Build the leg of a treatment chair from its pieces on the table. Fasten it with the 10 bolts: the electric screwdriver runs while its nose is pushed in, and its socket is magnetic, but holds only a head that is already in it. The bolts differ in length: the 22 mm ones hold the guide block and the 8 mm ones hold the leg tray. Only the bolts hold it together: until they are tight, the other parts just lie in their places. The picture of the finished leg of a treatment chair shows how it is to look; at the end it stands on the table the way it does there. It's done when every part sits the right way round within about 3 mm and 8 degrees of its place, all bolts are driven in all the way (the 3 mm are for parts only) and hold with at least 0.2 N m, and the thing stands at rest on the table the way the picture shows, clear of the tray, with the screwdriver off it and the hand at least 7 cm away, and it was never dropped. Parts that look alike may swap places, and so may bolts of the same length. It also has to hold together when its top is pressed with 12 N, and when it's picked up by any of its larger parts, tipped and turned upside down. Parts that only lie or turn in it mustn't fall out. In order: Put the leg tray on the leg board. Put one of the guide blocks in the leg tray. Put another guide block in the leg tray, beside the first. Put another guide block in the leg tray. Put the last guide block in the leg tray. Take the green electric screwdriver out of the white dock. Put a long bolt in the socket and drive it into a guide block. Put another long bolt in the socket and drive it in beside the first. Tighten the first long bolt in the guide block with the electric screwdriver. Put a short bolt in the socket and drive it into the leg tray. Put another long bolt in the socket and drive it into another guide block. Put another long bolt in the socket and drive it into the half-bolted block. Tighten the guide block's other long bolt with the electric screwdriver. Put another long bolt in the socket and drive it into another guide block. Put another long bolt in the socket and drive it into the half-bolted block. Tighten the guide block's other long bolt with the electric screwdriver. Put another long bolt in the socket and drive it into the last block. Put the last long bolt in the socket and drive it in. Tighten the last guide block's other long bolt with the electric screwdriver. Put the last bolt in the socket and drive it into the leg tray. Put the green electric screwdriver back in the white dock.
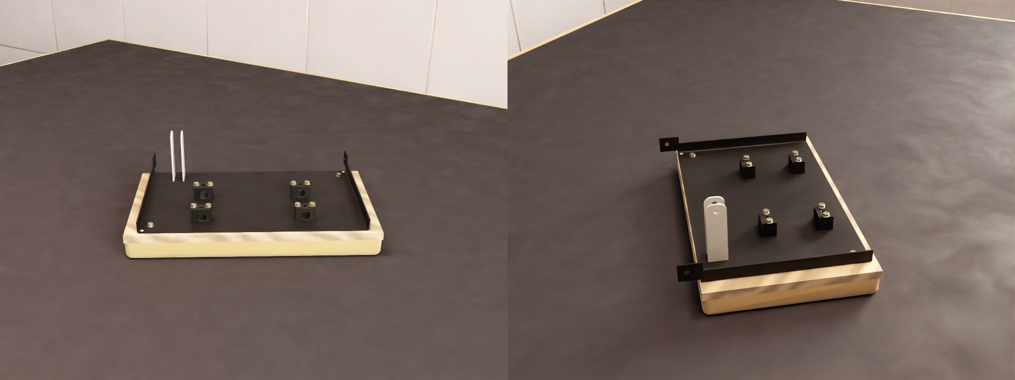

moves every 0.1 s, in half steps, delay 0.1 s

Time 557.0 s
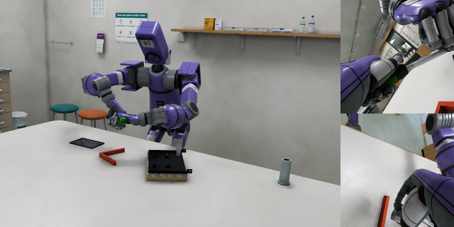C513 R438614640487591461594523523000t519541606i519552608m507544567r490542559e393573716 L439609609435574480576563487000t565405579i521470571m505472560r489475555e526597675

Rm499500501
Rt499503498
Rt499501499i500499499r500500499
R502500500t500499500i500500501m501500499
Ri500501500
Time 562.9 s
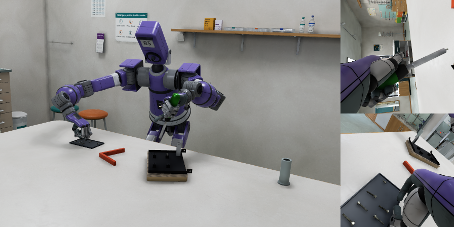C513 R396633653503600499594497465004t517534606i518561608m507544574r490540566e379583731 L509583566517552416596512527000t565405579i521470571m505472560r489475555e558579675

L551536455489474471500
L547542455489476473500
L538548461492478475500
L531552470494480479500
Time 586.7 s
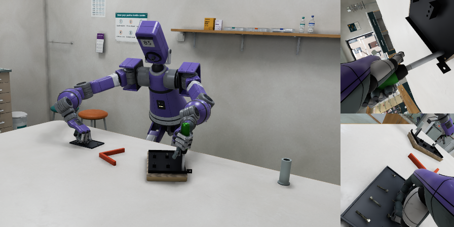C513 R396642657500600499591499459000t518541605i519554606m507545562r490543556e377586736 L526606553550534420586491550000t565404579i521470572m505472560r489475555e545586673

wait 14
R498506500t500502499i500498500
R498504500i500499500m500500501
R498500500t500501499r500500501
R500496498m500499502
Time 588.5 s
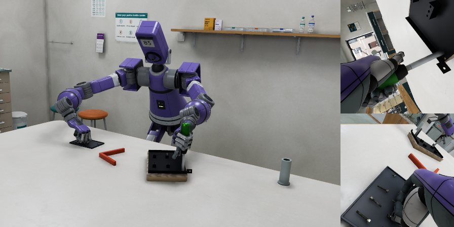C513 R396642657500600500591500459000t518541605i519554607m507545563r490543556e377586736 L525606553550534420586491550000t565404579i521470571m505472560r489475555e545586673

R500490498i500499500m500499502r500499502
R502486498t500501500m500499502r500499502
R500490498m500500502r500499502
Rm500500502
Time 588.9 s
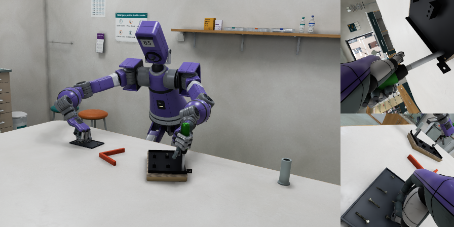C513 R396639657500600500591500459000t518541605i519554607m507544565r490542558e376585736 L525606553550534420586491550000t565404579i521470572m505472560r489475555e545586673

Rr500500501
Rm500500502r500500501
Rr500500501
hold
Rr500500501
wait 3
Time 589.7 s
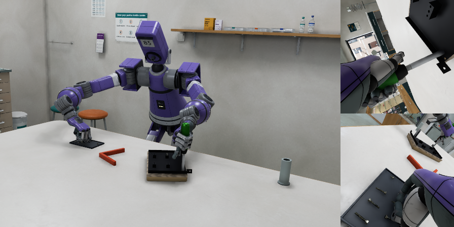C513 R396639657500600500591500459000t518541605i519554607m507544568r490542561e377585736 L525606553550534420586491550000t565404579i521470572m505472560r489475555e545586673

hold
R500498500 L500512500
R502492500500498500500 L500508500
R502488498 L500500500
R504484497 L500490498
R506478499498496502500e494482501 L500478500
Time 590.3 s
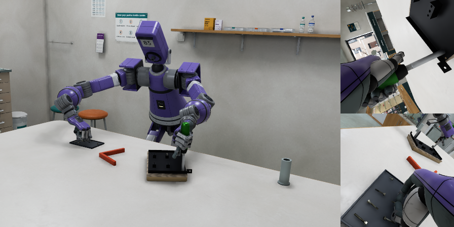C513 R396637657500600500592500460000t518541605i519554607m507544568r490542561e376585736 L526605553550534420586490550000t565404579i521470572m505472560r489475555e545586673

R510470500497494505500 L496464501500502502500
R512464500495490505500 L490442510499508508500
R514460500497490505500 L485438521505514515500
R522462496495488507500 L471444533508522525500
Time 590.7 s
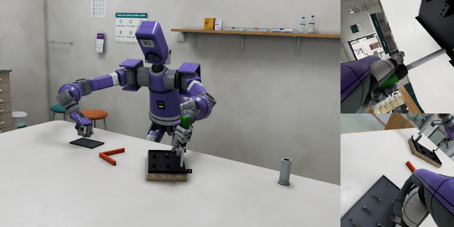C513 R398630656497600497594502465000t518541605i519554607m507544568r490542561e375581736 L523596555544537418589494545000t565404579i521469572m505472560r489475555e549583673

R530464495493484507500 L456452540512528533500
R534466496491480510500 L443462546514530534500
R537468494490478510500 L437470547514532534500
R541474493490478510500 L431480548518532533500
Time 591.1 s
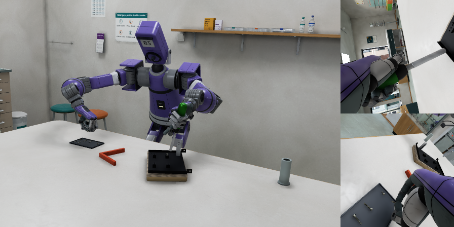C513 R405623655491599490597506477000t518541605i519554607m507544568r490542561e376578734 L512589563518551416596511527000t565404579i521469572m505472560r489475555e556583675

R545478492488478510500 L429488547520532533500e502500502
R545482492488478510500 L423494546521530531500
R547484490487476508500 L419500546521530531500
R547488488487474508500 L413508547523530529500
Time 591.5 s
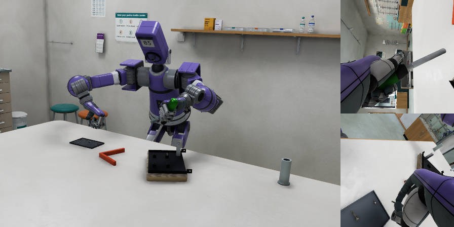C513 R414619653487597480599512493000t518541605i519554607m507544568r490542561e378576731 L496588573488563423595530510000t565404579i521469572m505472560r489475555e555584675

R547490490485476509500e511490484 L411510548523530527500
R549492490485476509500 L405512549524530524500
R547494488485476507500 L405512549526530522500
R548498486487476504500 L399520552528530522500
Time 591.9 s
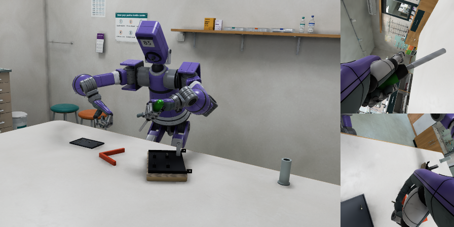C513 R424617650485593468598518509000t518541605i519554607m507544568r490542561e381575727 L476591584462570440589545497000t565404579i521469572m505472560r489475555e546587673

R542498487487480504500 L405526551525526518500
R540498487489482504500 L406532555525526516500
R534498488490486504500 L408532554525524516500e449514499
R529498489492488503500 L414538553525522514500
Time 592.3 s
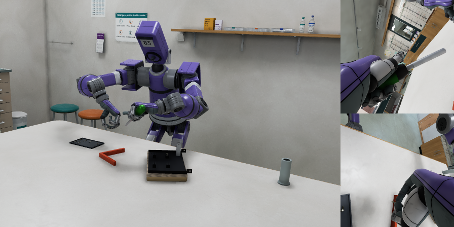C513 R432617646487590459596522519000t518541605i519554607m507544568r490542561e384575723 L456597596444573461582557490000t565404579i521469572m505472560r489475555e535591673

R527498489492488501500 L418546555522522510500
R519498493494492501500 L435548550517518507500
R511500494496496501500 L451546543513512504500
R505498495 L471536531507506503500
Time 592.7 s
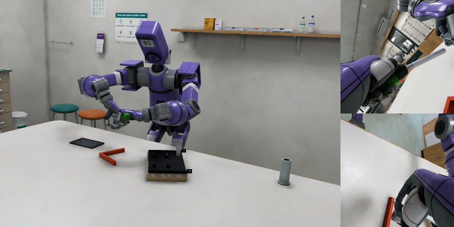C513 R436616644489588454594524524000t518541605i519554607m507544568r490542561e386576721 L442607607436574478577563488000t565404579i521469572m505472560r489475555e527595674

R505498495498498500500 L485520519
L495510509
hold
hold
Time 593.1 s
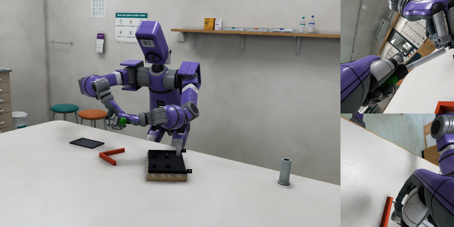C513 R436616644489588453594525525000t518541605i519554607m507544568r490542561e387576721 L440610609435573479576564488000t565404579i521469572m505472560r489475555e526598676

hold
hold
L500498500500500498500
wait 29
R500500500502500500500i501498499m499500501
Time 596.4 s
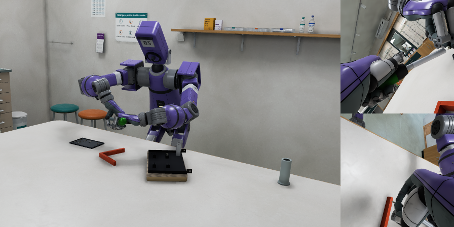C513 R436616644489588453594525525000t518541605i519554607m507544568r490542561e387576721 L440610609436574479576563488000t565404579i521469572m505472560r489475555e526598676

R501500496509502503500t500505497i501495497m499500500
R503498493517502507500t501509495i502491495m500500499r500500499
R505494491519502507500t501510494i502490494m500500497r500501497
R505494491515502506500
